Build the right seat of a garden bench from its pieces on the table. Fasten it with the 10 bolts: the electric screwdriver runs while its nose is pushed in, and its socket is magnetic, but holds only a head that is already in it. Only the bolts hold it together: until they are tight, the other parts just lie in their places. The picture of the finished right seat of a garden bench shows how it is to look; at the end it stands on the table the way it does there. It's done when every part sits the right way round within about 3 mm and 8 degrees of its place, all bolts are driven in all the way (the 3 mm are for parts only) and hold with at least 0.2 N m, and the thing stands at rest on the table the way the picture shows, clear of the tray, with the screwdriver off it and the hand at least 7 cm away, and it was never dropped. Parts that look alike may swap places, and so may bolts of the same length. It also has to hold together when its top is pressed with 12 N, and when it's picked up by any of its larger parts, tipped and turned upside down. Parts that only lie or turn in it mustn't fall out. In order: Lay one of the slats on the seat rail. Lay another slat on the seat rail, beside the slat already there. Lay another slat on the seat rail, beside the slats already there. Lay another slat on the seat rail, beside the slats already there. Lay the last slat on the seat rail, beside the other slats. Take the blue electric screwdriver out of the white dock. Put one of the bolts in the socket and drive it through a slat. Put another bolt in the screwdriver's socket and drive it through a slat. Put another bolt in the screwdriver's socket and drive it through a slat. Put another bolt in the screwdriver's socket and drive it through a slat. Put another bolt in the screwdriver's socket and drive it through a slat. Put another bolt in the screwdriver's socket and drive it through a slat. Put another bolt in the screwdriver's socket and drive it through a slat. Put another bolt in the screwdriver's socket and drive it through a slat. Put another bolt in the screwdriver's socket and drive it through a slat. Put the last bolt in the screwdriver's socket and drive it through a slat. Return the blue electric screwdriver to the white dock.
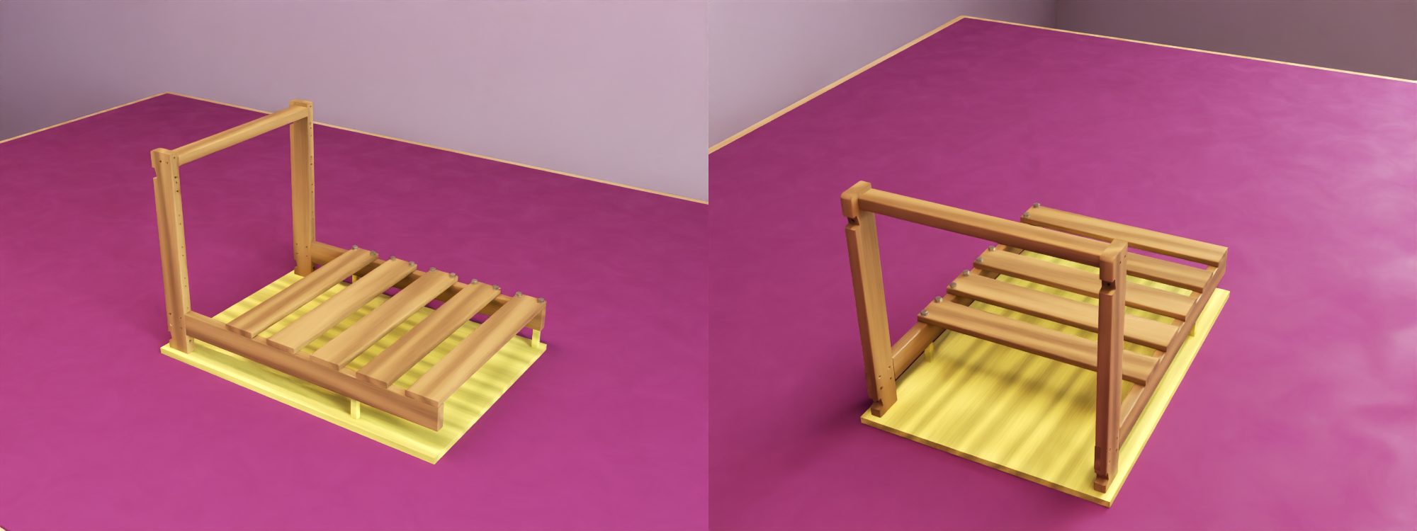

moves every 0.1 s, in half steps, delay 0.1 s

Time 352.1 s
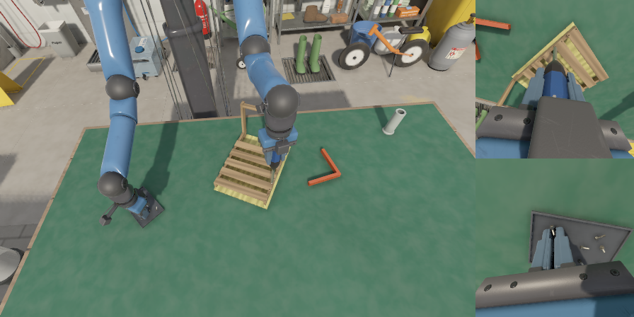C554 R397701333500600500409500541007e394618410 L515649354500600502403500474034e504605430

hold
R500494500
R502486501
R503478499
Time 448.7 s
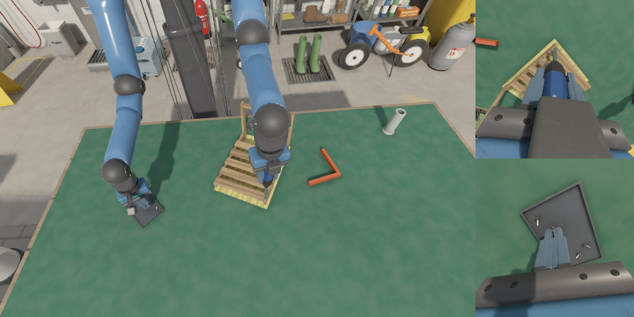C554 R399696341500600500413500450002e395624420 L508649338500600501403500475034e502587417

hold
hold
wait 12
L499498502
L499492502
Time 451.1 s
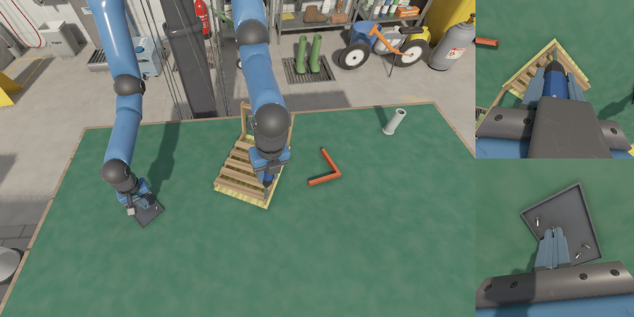C554 R399696341500600500413500450002e395624420 L508649338500600501403500475034e502588417

L500504500
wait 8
L500498500
L500490500
L501482498501498498500
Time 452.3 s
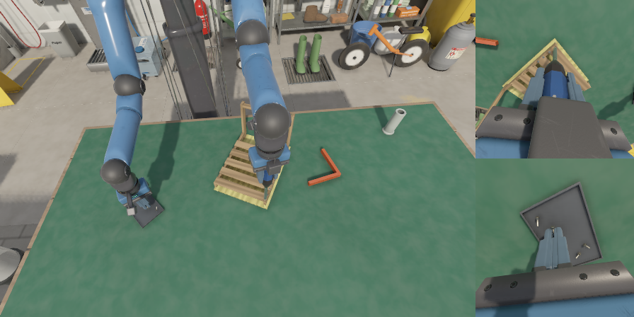C554 R399696341500600500413500450002e395624420 L508648338500600501403500475034e502588417

L499476497
L498480499
hold
L500494500
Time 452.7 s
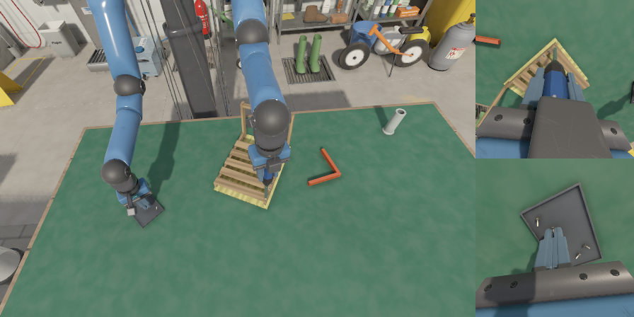C554 R399696341500600500413500450002e395624420 L508645337501600502403501474034e501587416

hold
hold
hold
hold
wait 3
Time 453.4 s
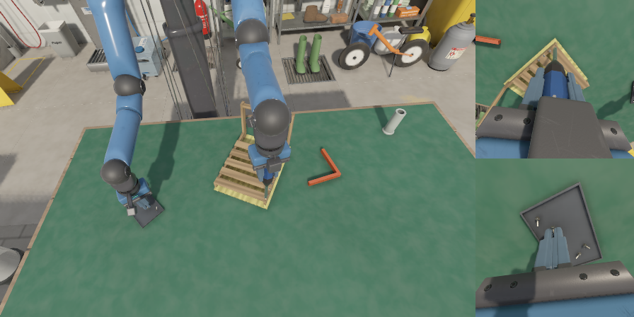C554 R399696341500600500413500450002e395624420 L508645337501600502403501474034e501587416

hold
hold
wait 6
L500498500
L499506502
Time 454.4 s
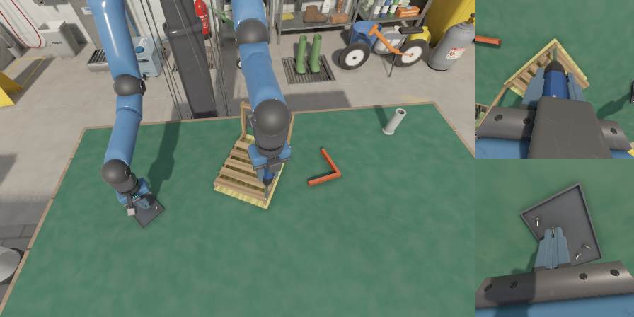C554 R399696341500600500413500450002e395624420 L508645337501600502403501474034e501587416

L497514503
L497516503
L499510502
L500504500
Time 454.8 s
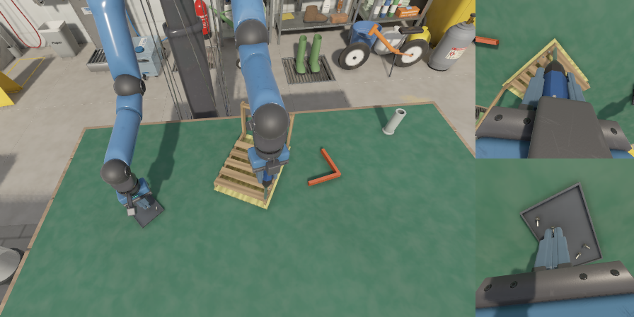C554 R399696341500600500413500450002e395624420 L508648337501600502403501474034e501587416

L500504500
hold
L499498502
hold
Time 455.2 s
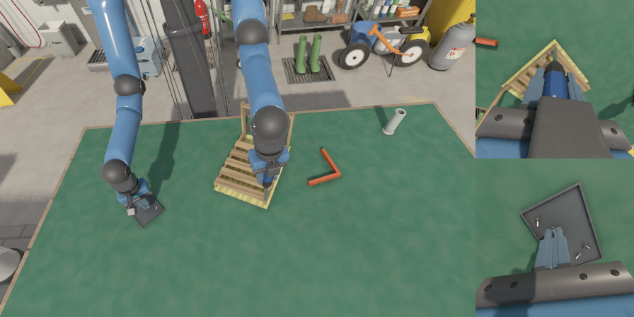C554 R399696341500600500413500450002e395624420 L508649337501600501403501474034e501587416

hold
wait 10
R499496502
R499488502 L499498502
R504482501500498500500 L499500502
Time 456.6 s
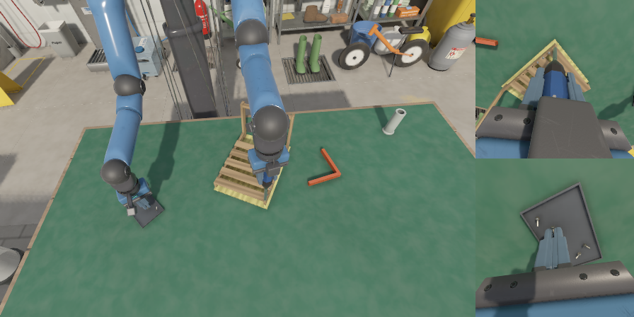C554 R399696341500600500413500450002e395624420 L508650337501600501403501474034e501587416

R516482503501494498500 L499504502
R533486507502488494500 L499506502
R558488509504478489500 L500508500
R578490512504468482500 L499512502
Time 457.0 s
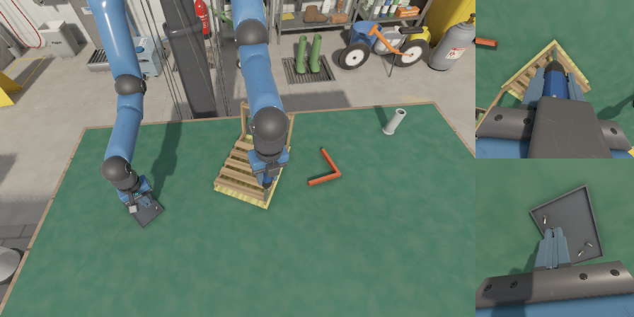C554 R403693342502600501416502446002e396624421 L508650337501600501403501474034e501587416

R593488512503458478500 L499512502
R599488514502452475500 L500512500
R600486517501450473500
R597486520498450470500 L502510501
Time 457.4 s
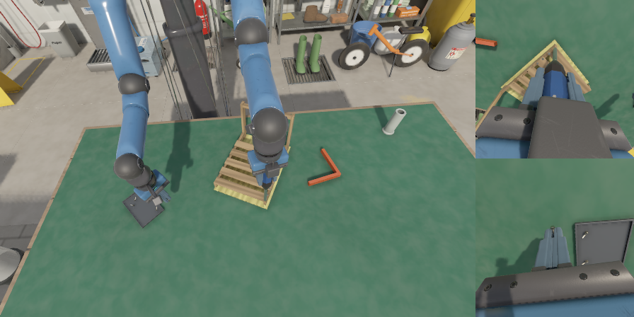C554 R422690345516598506437515424002e400623420 L508651337501600501403501474034e501586416

R591488518494450468500
R589488517492450468500
R594486515490450467500
R597486514488452466500
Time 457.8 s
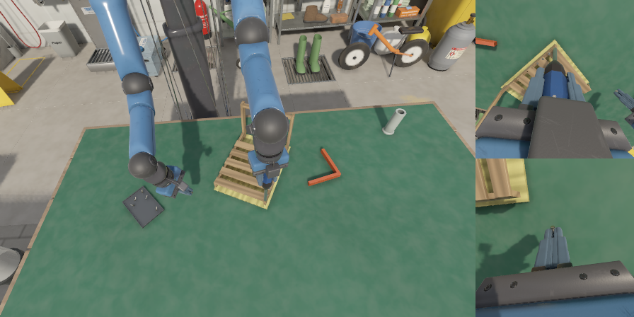C554 R443687349535593512475522406002e403623419 L508651337501600502403501474034e501585415

R601486515486454466500
R600486517484458467500
R593486512485464470500 L499510502
R581488510487472475500
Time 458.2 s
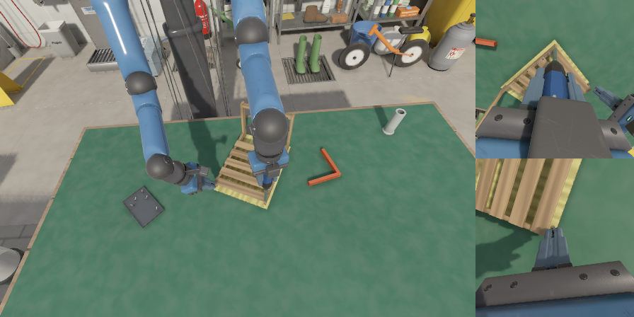C554 R465684353552583518514512402002e408620416 L508651337501600502403501474034e501585415

R561494508489480482500
R540502507491488489500
R523508501496494494500
R511514499 L501510503
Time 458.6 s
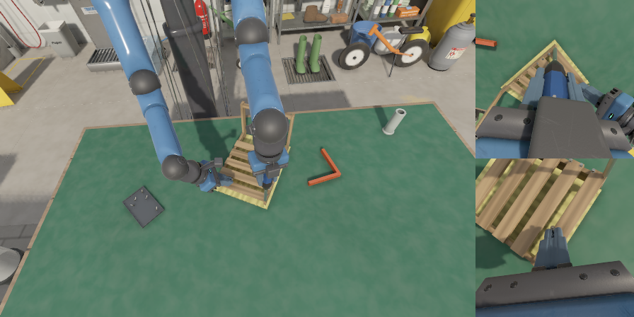C554 R479683355561577521531501405002e413618414 L508652337501600502403501474034e501586416

R503516499
R500514500 L499510502
R501508498 L499510502
hold
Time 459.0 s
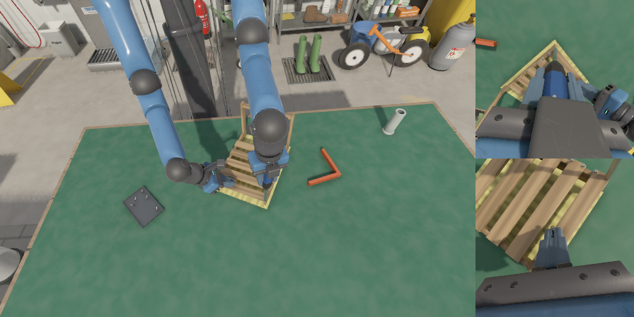C554 R480686355561576521532500405002e414617413 L508652337501600501403501474034e501586416

L500512500
hold
hold
hold
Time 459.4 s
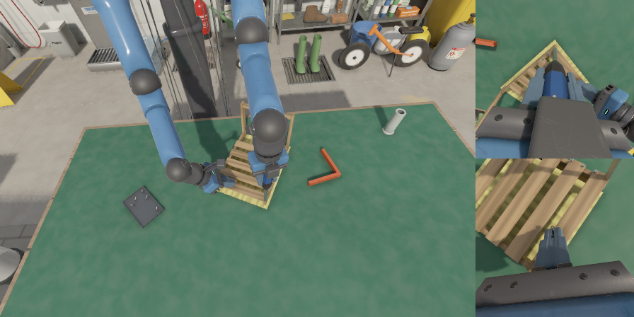C554 R480686355561576521532500405002e414617412 L508652337501600501403501474034e501585415

hold
L499512502
hold
hold
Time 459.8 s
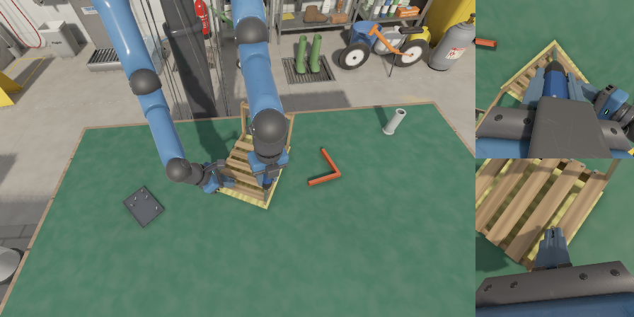C554 R480686355561576521532500405002e414617412 L508652337501600501403501474034e501586416

hold
hold
hold
hold
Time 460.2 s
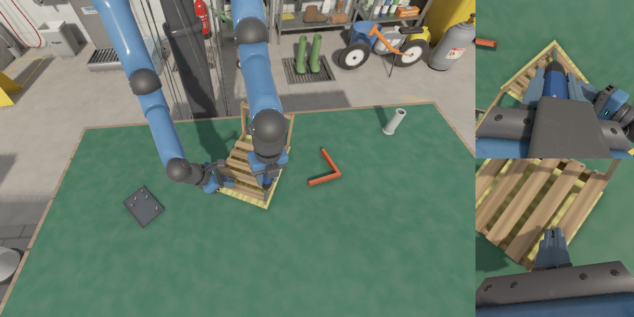C554 R480686355561576521532500405002e414617412 L508652337501600501403501474034e501586416

hold
hold
hold
hold
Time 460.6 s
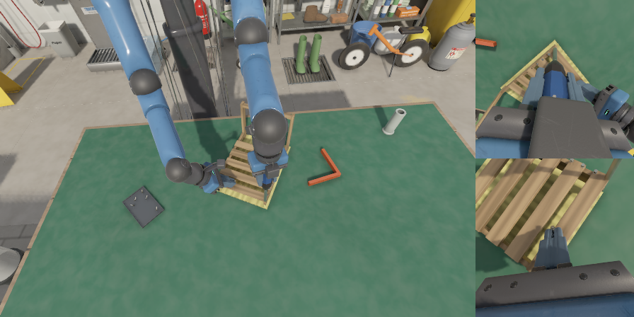C554 R480686355561576521532500405002e414617412 L508652337501600501403501474034e501586416

hold
hold
hold
hold
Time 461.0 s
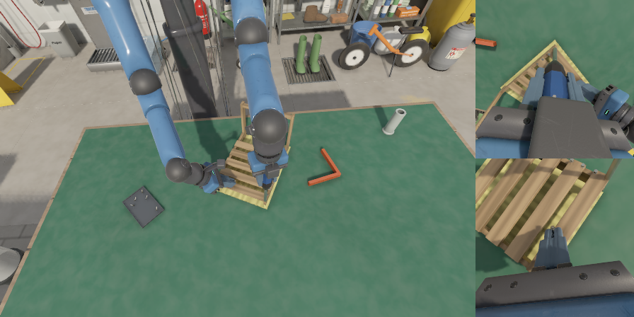C554 R480686355561576521532500405002e414617412 L508652337501600501403501474034e501586416

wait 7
L499504502
L499498502
R500506500 L499484502
L499468502
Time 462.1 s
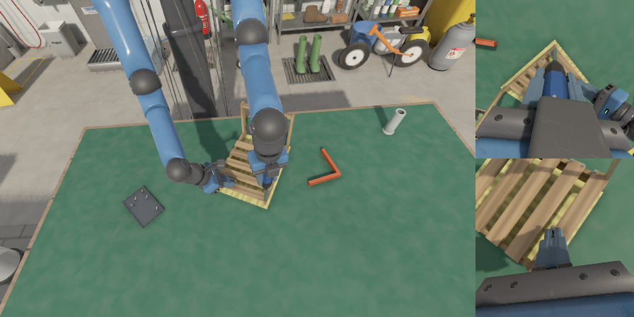C554 R480686355561576521532500405002e414617412 L508652338501600501403501474034e501587416

L500462500
L502474501
R499500502 L499484502
R499492502 L496490505499500502500
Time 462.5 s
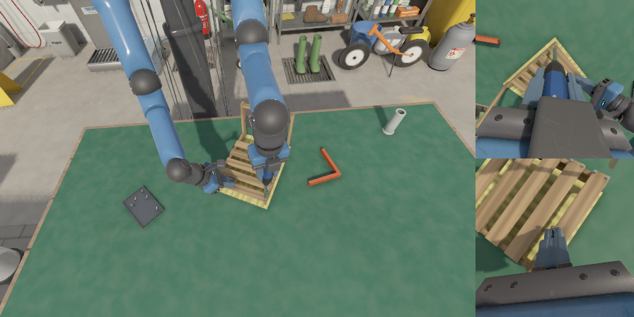C554 R480686355561576521532500405002e414617412 L508645338501600501403501474034e501587417

R496482505 L485494518500500506500
R489474509 L471498535496498511500
R468476521501500498500 L457500557494498519500
R445478530501500496500 L445502576490498528500
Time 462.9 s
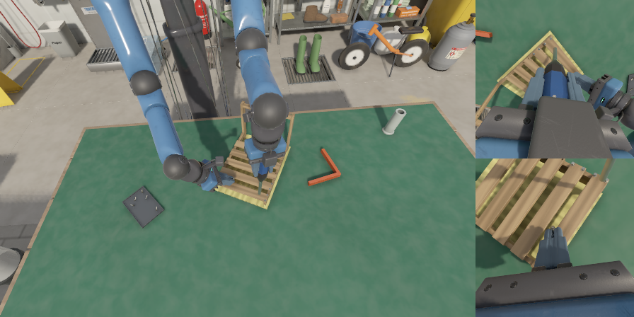C554 R478682356561576521532500405002e413619415 L503645343494600499404494473034e501595421

R428486537503500492500 L441506579490496535500
R420494543503500492500 L440510579490496537500
R419512545504500493500 L439512574489498539500
R423530541504500493500 L438514576488498540500
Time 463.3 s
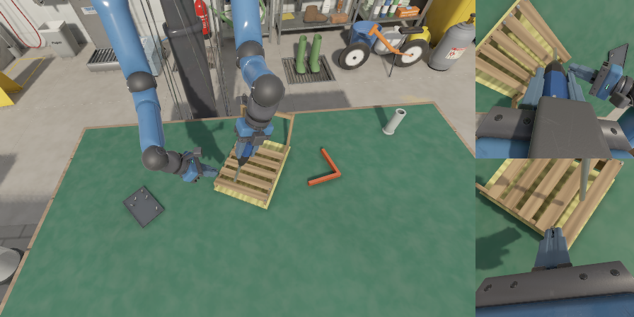C554 R463680364565573521532500405002e404626426 L490647360469595490409467473033e501614439

R430538538503500492500 L441514575489496539500
R438540534502500494500 L445514574492496535500
R454530524 L453516564494498530500
R471520516501498498500 L460520550495500521500
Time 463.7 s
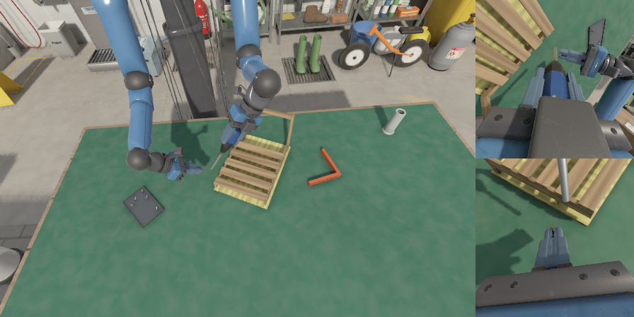C554 R448688372568569523531500405002e397630435 L478651376445582483422443474034e500626460

R487510506 L470522526496500511500
R497504501 L481520506
L490510499
L496502499
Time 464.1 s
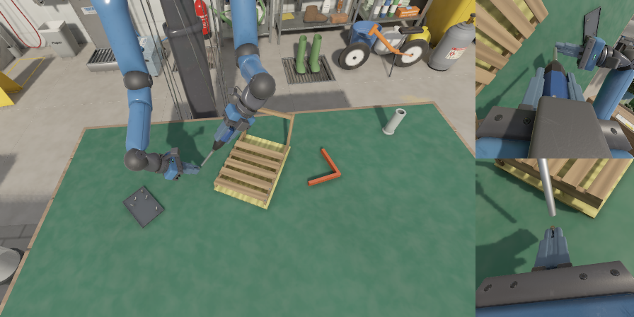C554 R445689373569569523532500405002e396630437 L472655381439577481427437476034e498630469

L500498500
hold
hold
hold
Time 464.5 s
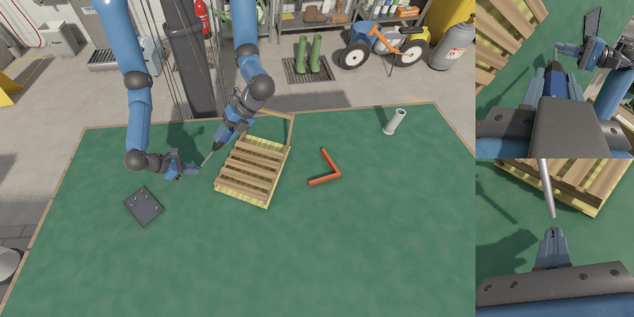C554 R446689373569569523532500405002e396630437 L472655381440577481427437476034e498630469

hold
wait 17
L497498501
L493502502
L489508502
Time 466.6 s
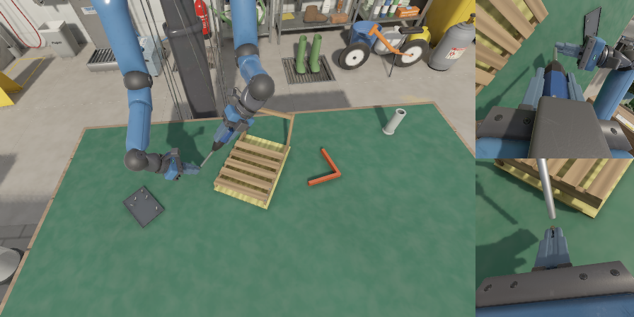C554 R446690373569569523532500405002e396630437 L471656381440577481427437476034e498630469

L489510502
R499498502 L493506502
L497502501
R500498500
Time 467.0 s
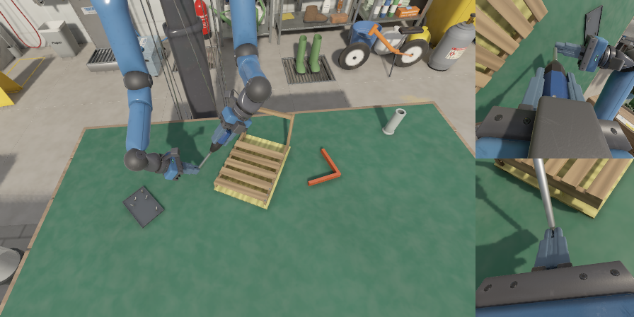C554 R445689373569569523532500405002e396630437 L469658381440577481427437476034e498630470

hold
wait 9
L497500501
hold
L494504498
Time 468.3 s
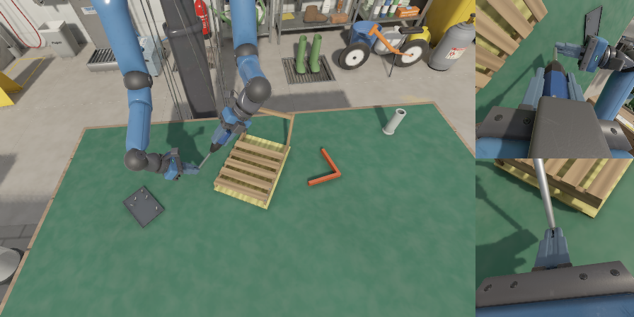C554 R445689373568569523532500405002e396630437 L469658381440577481427437476034e497630470

L492506497
L492508497
L492508499
R501496503501500498500
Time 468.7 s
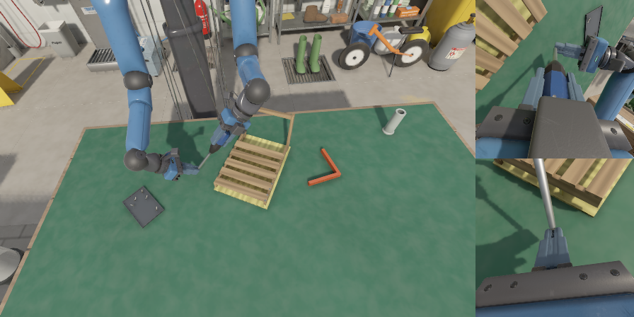C554 R445690373568570523532500405002e396630437 L468659380439577481427436476034e497630470

hold
L499498502
L503492503
R504496501
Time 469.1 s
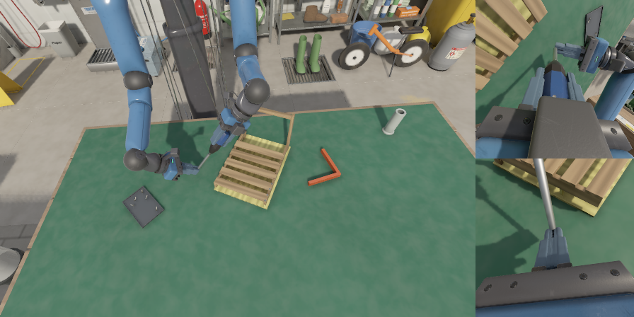C554 R445690373568569523532500405002e396630437 L468658380440577481427437476034e497630470

hold
hold
hold
hold
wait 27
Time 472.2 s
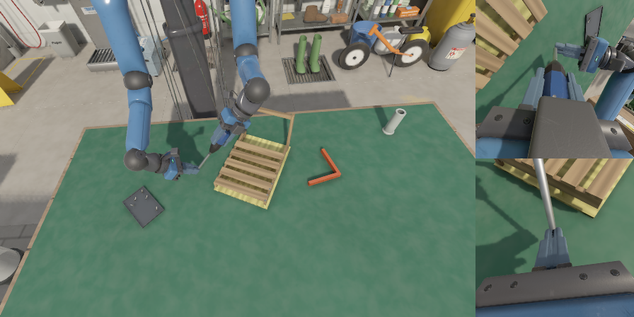C554 R445689373569569523532500405002e396630437 L469658381440578481426437476034e497630470

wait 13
R500500500500500500515
R500500500500500500507
hold
hold
hold
L502498501
R497496501 L504494501
